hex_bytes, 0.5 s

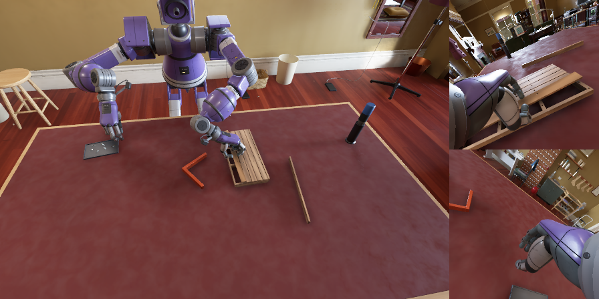R -418 648 686, 0 100 0, 15 0 -99, 27, tips 15 26 125, 24 68 126, 7 68 126, -10 40 66. L 58 762 669, 23 96 -18, -96 19 -19, 7, tips 18 -32 106, 19 -63 108, 6 -45 63, -10 -44 55. Base. Camera 789, 1 73 68, 100 -2 0

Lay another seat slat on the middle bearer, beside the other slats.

800800800800800800B9E8008008008008008008008008008008008007EC80C8618018087EAFFF800800800800800800800800800800800800800800800
